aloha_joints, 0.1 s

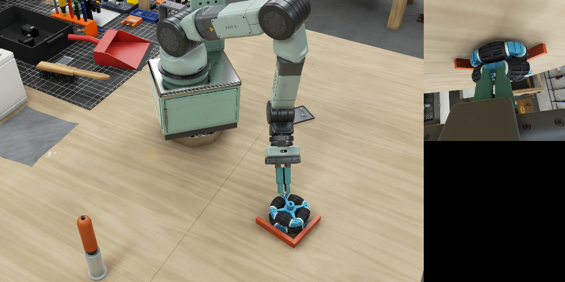R joints -36 58 7 128 -127 56 1, 403 161 65, 71 -17 -68, 22 98 -1, 8. Camera 1254 -290 1082, -72 20 -66, 27 96 0
[-0.627, 1.016, 0.131, 2.234, -2.222, 0.975, 0.012, 0.09]

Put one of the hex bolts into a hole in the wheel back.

[-0.627, 1.016, 0.130, 2.234, -2.222, 0.975, 0.012, 0.06]
